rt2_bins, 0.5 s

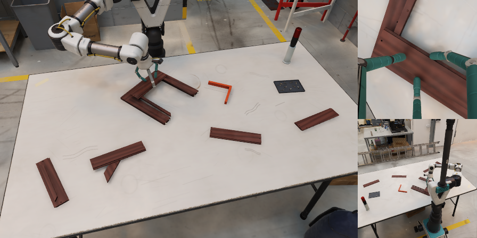R 393 -81 811, -21 17 -96, 59 -76 -26, 55, tips 0 -32 200, 30 17 200, -30 17 200. Base. Camera 1515 -193 1783, -64 15 -76, 22 97 1

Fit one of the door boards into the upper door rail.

0 128 128 123 128 128 128 197 128 128 128 126 128 128 130 128 127 128 128 128
